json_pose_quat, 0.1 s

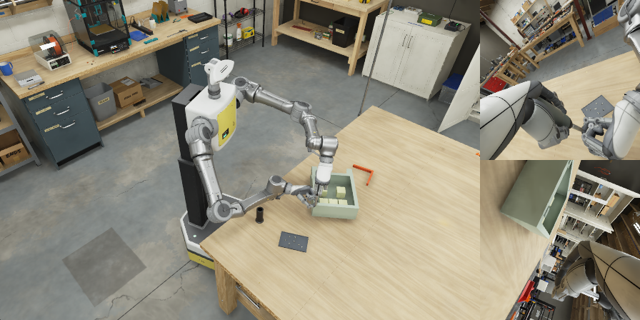R 701 -168 198, 84 -47 -26, 50 87 4, 0, tips 19 45 122, 20 56 123, 7 48 69, -11 46 61. L 701 -166 321, 3 6 -100, -17 98 6, 22, tips 15 -31 133, 27 -69 134, 7 -69 134, -11 -46 61. Base. Camera 844 -1337 1554, -32 66 -68, 91 42 -1
{"right": {"position": [0.701, -0.168, 0.198], "rotation": [0.593, 0.218, 0.762, -0.141], "gripper": 0.000, "thumb": [0.019, 0.045, 0.122], "index": [0.020, 0.056, 0.123], "middle": [0.007, 0.048, 0.069], "ring": [-0.011, 0.046, 0.061]}, "left": {"position": [0.701, -0.166, 0.321], "rotation": [0.018, -0.086, 0.996, 0.030], "gripper": 0.022, "thumb": [0.015, -0.031, 0.133], "index": [0.027, -0.069, 0.134], "middle": [0.007, -0.069, 0.134], "ring": [-0.011, -0.046, 0.061]}, "base": [0.000, 0.000, 0.000]}

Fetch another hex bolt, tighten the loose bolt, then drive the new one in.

{"right": {"position": [0.701, -0.168, 0.188], "rotation": [0.592, 0.218, 0.763, -0.141], "thumb": [0.020, 0.048, 0.121], "index": [0.020, 0.052, 0.120], "ring": [-0.011, 0.045, 0.062]}, "left": {"position": [0.701, -0.166, 0.323], "rotation": [0.018, -0.086, 0.996, 0.031], "gripper": 0.007, "thumb": [0.008, -0.066, 0.118], "index": [0.023, -0.053, 0.129], "middle": [0.006, -0.055, 0.127]}, "base": [0.000, 0.000, 0.001]}
